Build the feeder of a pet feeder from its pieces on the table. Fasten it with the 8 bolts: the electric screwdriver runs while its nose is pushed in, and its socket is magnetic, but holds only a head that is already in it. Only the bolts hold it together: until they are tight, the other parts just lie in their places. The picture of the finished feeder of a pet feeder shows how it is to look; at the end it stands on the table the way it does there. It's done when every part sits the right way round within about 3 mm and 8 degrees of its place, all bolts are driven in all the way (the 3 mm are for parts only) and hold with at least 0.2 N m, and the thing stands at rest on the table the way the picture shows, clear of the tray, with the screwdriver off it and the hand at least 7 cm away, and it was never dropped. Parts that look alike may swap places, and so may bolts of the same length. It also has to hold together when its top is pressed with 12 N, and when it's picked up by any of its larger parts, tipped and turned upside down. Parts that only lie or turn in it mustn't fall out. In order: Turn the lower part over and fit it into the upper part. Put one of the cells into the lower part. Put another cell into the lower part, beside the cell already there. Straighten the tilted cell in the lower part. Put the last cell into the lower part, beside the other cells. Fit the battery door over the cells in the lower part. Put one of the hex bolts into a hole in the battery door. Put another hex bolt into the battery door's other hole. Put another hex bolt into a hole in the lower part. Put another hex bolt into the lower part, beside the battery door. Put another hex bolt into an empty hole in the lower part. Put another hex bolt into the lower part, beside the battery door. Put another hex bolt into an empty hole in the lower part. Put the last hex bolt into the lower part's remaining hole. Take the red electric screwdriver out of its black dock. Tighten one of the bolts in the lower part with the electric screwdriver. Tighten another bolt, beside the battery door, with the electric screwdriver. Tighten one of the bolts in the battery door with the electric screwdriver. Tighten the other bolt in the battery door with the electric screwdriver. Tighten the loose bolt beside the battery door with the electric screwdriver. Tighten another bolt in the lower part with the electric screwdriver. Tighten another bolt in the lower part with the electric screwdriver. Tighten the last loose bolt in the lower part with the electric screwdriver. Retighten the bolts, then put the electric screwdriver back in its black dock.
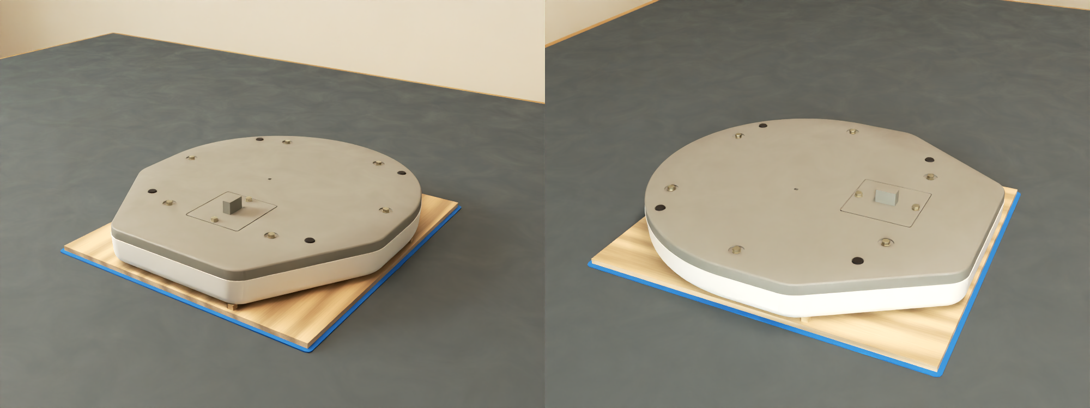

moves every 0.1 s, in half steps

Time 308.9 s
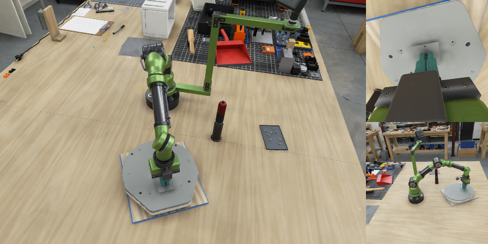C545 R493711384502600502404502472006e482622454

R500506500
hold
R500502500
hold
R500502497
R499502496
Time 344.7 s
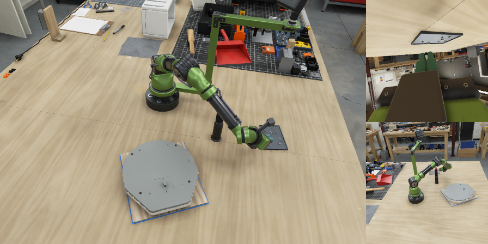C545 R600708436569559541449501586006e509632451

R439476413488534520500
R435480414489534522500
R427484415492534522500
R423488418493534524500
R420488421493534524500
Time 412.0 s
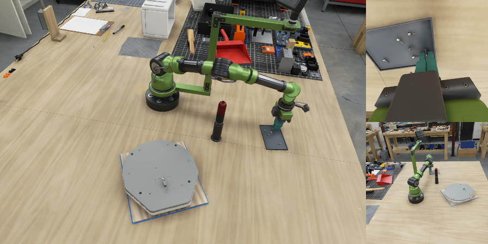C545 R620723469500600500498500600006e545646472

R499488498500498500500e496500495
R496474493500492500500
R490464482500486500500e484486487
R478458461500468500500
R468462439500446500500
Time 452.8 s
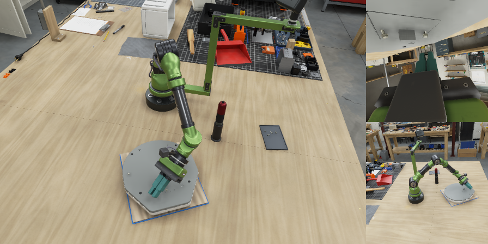C545 R483704368444555438575500433006e492620456

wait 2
R498502501
R495504504498500501500
R491506508497500503500
R486508514495500504500
R482510520494500505500
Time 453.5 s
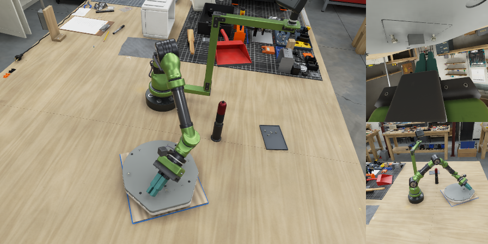C545 R481706370443552436575500433006e492620456

R484512518494500505500
R487510513494500505500
R494510508
R497510503
R500506500
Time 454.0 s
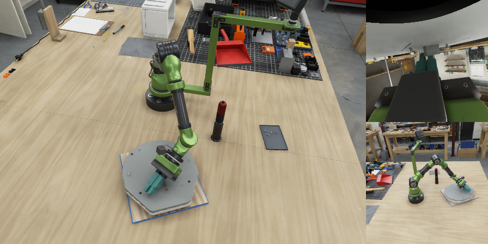C545 R479708373442548435575500434006e493620456

R499504498
hold
hold
R499500498497500503500
R499500498494500505500
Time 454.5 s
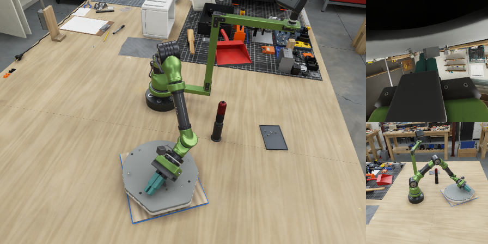C545 R479709373441547434575500434006e494621455

R500500500494500508500
R500502500494500508500
R498502501492500506500
R498500501494500505500
R497502500495500504500
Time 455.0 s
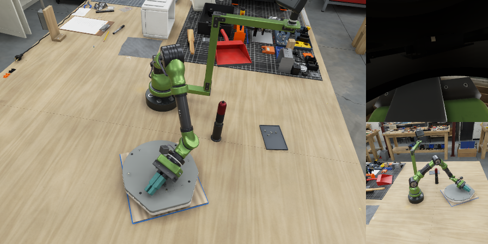C545 R479709373439539431575500434006e497623454

hold
R497502500498500501500
hold
hold
hold
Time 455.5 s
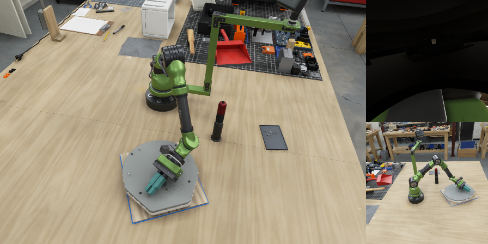C545 R479709373439538431575500434006e497623454

R497502500501500502514
R497502500501500502506
hold
hold
hold
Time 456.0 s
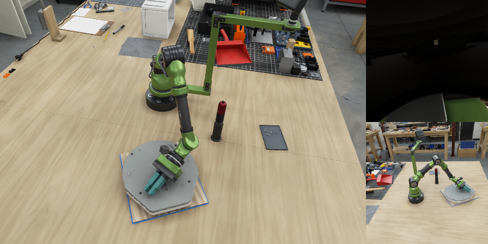C545 R479709373439538431575500434012e497623454

R502500499
hold
hold
hold
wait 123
R500494500
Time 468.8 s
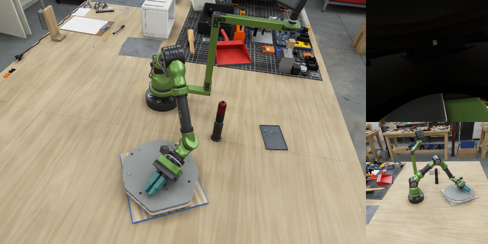C545 R479709373439538431575500434012e497624454

R503488500
R514478501503500497500
R532472505506500495504e496480517
R559470506510500490500
R581476511514502486500
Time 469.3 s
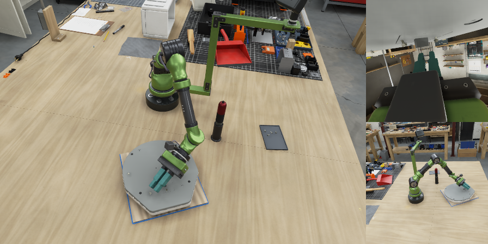C545 R486703374440543432575500434012e497619457

R601482516519500485500
R607488521520500484500
R611492525522500482500
R611494528522500482500e518506500
R611496531520500481500
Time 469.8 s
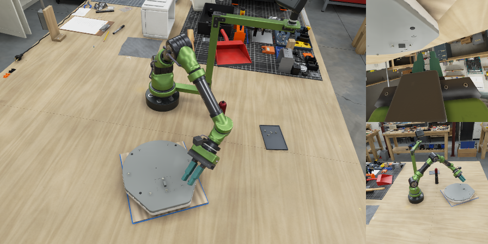C545 R515700379449564443575500434016e503618460

R605498533520504481500
R601498538519514482504
R592500543517528483500
R581504545514548483500
R572506547512564483503
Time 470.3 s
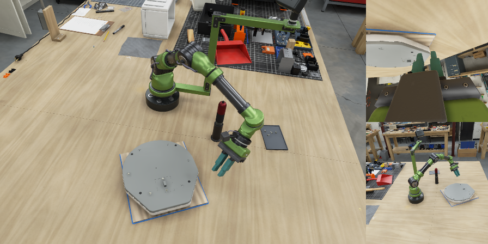C545 R539699388453579461564500423018e515626458

R569506552508574481500
R567506556505578481500
R565506558505580481500
R565504558502580480500
R565504558498580481500
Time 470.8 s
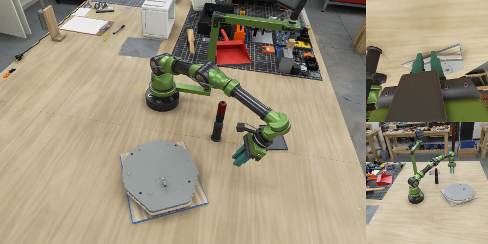C545 R560701404456590504490500400019e530644457

R567506556496580483500
R566506555495582488505
R564508556496582493503
R564508556498582494500
R565508558499582498504e496492498
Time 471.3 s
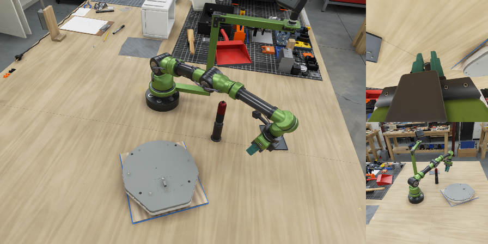C545 R578703420478594526424500435019e534649458

R564510559500580500500
R558512558500580500500
R557510560499582498500
R555510561499584498500
R552512563500584497500
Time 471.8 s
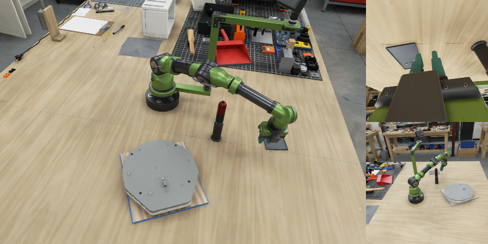C545 R595706436501594533400500505023e529640458

R548514562500584497505
R545516564500584500500
R540518565500582500500
R537524560499576498500
R532528549500566497500
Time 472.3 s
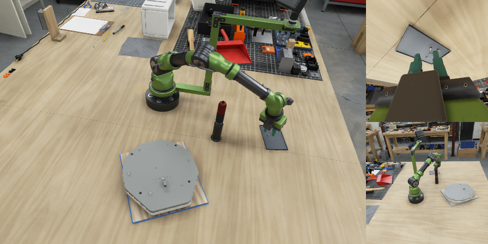C545 R607711453524594523431501572028e525627465

R525532534502546499500e510490518
R515532519500528500503
R508524509
R503514503500504500500
R500506500500502500495
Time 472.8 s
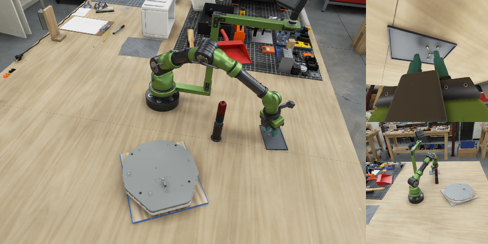C545 R611718458530594516450501587031e528626467

R500502500500500500500
hold
R500500500500500500505
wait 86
R500500500500500500488
hold
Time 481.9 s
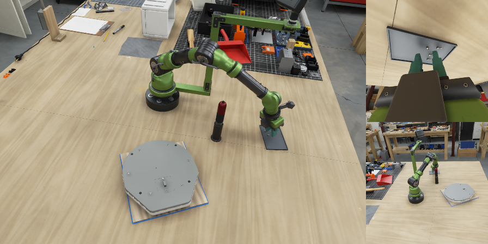C545 R611718458530594516451501587026e528626467

hold
hold
hold
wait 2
R500502500
R498504501
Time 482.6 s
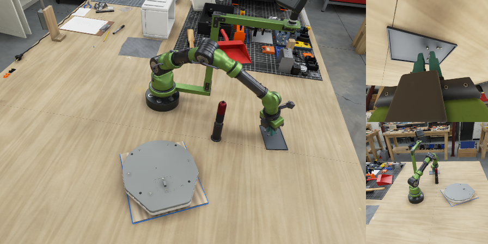C545 R611718458530594516451501587014e528626467

R498508501
R497514503500502500500
R498516504
R500514503500502500500
R500510500
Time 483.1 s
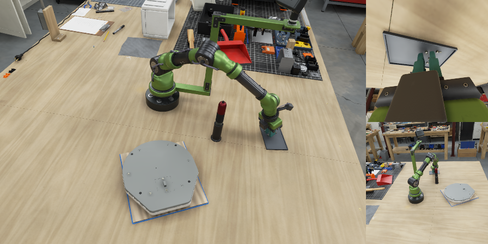C545 R610721459530594516451501587014e529627467

hold
R500502500
R500500500500500500486
hold
hold
hold
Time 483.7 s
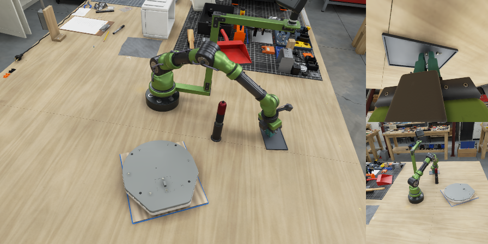C545 R610722459530594516452501588006e529627467

hold
hold
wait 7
R500496500
R502492499500498500500
R502488490500488500500
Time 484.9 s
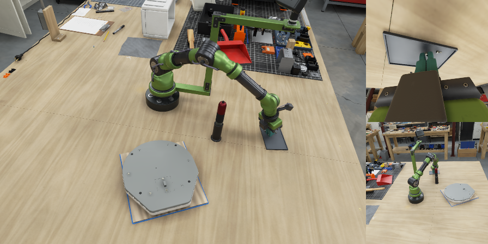C545 R610721459530594516450501587006e529627467

R505486481500478500500
R506492472500470500500
R507502468500466500500
R507510476500476500500
R505512491500490500500
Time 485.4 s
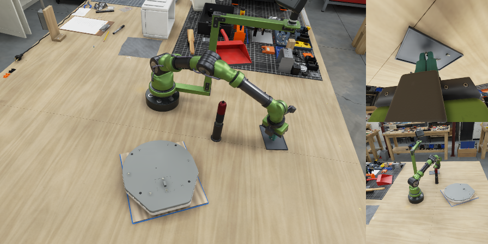C545 R612720452525594523432500573006e530634463

R503510497
R500508500500500500514
R500504500500500500510
hold
hold
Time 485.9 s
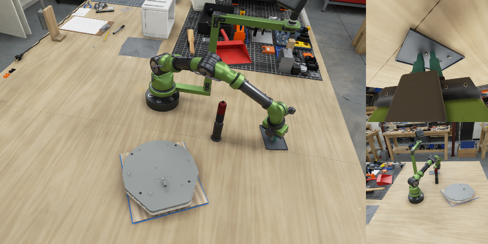C545 R612722452525594523431500572016e531636462

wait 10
R500498500502500499500
R500494500506500495505
R502488499514500486500
R500486497525500474506
R500486497539498460500
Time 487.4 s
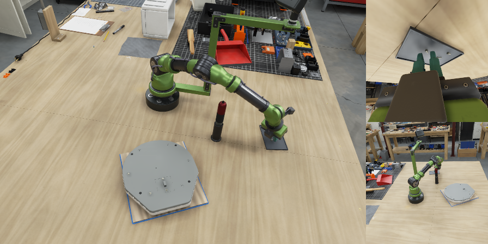C545 R612720452535588533431500572018e526637457

R500488497547498451507e420576418
R499488496549500449500
R498488494543502457500
R499492496528500472500
R499496498516500484500
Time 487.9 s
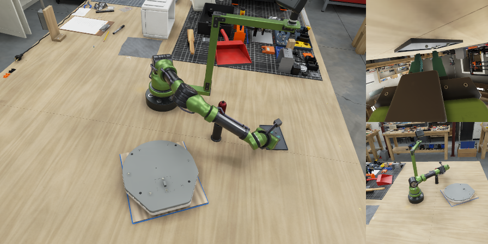C545 R612717451562552558431500572025e509657442

hold
hold
hold
hold
R500500500
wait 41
R500500500500500500488
R500502500500498500500
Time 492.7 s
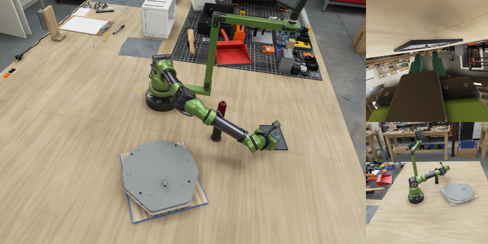C545 R612717451564547561431500572025e508659441

R500504503500496500500
R498510504500494500500
R497514503500494500500
R497516503500496500500
R498514501500496500500
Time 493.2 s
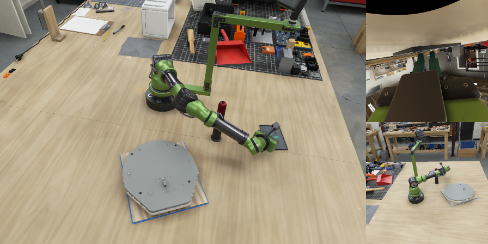C545 R611719451561547563428500570013e510661441

R500508503
R501504502
R500502500
R500500500500500500486
hold
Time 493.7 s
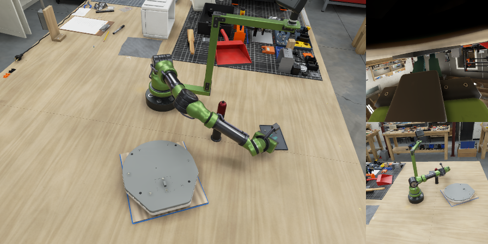C545 R611721452561547564427500568013e510662442

hold
hold
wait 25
R500498500
R499492498
R496480495498500501500
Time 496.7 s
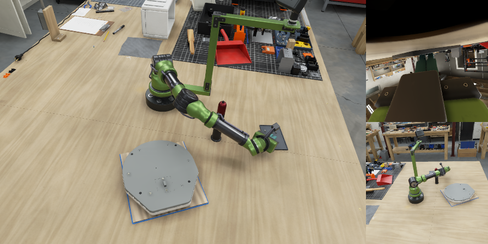C545 R611720452560547564427500568006e510662442

R490466490497500503500
R471460474492500506500
R452462454487500513500
R435470440483500517500e466448502
R423480434480500519500
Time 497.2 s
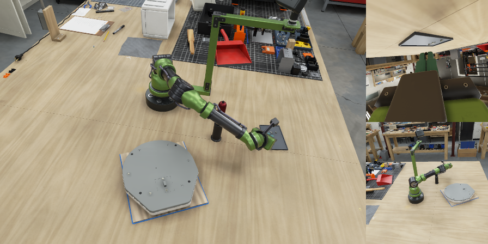C545 R601711442556558559427501569006e504650442

R414482430478500521500
R407482431478498521500
R404484437477498522500
R402488441477500522500
R399490446477500522500
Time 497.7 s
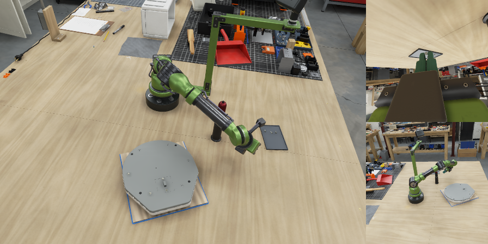C545 R576706425543579544427501569006e494635446

R395492451476500525500
R391490455476498525500e465452526
R390490458475496523500
R389492462475496523500
R385492467473494524500
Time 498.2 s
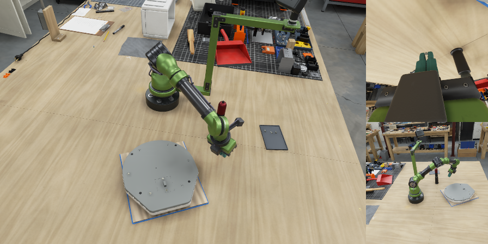C545 R546704413523594525426501567006e485622454

R385492473473494524500
R387492476473492524500e471456544
R388494483477492522500
R387496492480492516500
R386500500486492511500
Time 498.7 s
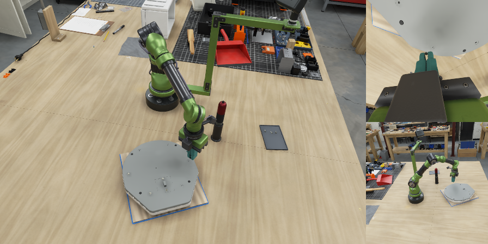C545 R515702409503600503422500562006e477610467

R387500510492494506500
R390502518497494503500
R394504522500492503500e458486537
R398508530501492502500
R400510536500492500500
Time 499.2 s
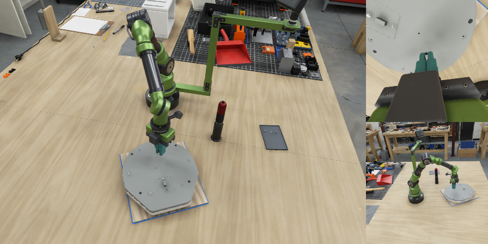C545 R488703413500600499418500557006e467604478

R408514539500494500500
R419514540501494502500
R439512532
R463508518501496502500
R482504507
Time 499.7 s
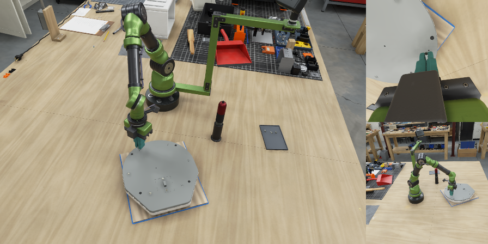C545 R467706423500600500415500552006e463602485

R494502502500500500500
hold
R500500500
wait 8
R501504502
R504510505
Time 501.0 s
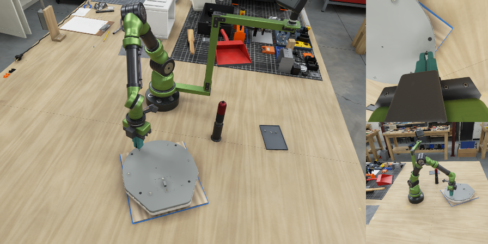C545 R466707423500600500415500552006e462602485

R508516509
R509520511
R506518508
R503512503
R500508500
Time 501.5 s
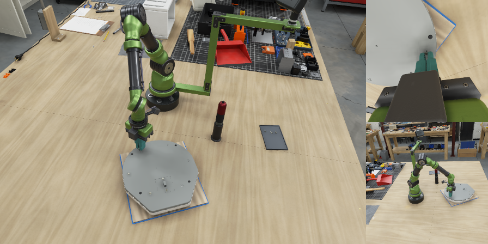C545 R468711425500600500415500552006e462603484

R498506501
R499504498
R499502498
R499502498497500503500
R499502498493500504500
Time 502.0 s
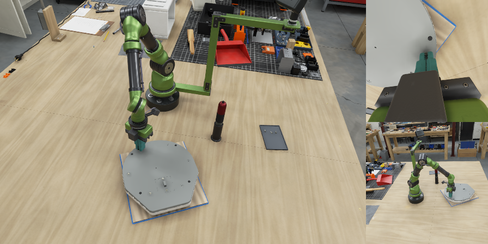C545 R467712425499600499415500552006e462603484

R499500498491500505500
R499500498491500505500
R500500500493500504500
R501500502493500504500
R501500502492500506500
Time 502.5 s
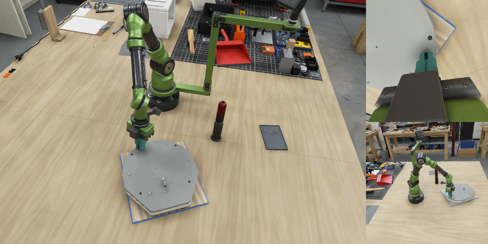C545 R467712425495599491415500552006e465601486

R501502502494500505500
R500502500494500502500
R500502500496500501500
R498502501498500501500
hold
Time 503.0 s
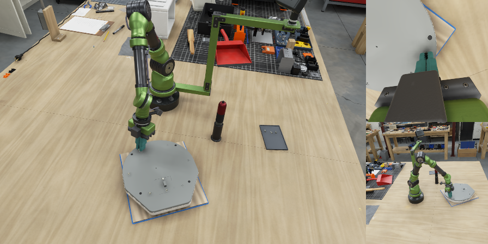C545 R467713425492599486415500552006e467600487

R500500500
hold
R500500500500500500514
R500500500500500500506
hold
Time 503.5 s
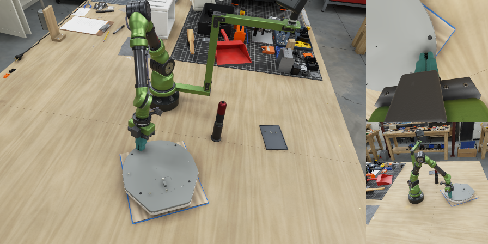C545 R467713425492599486415500552006e467600487

hold
hold
hold
hold
hold
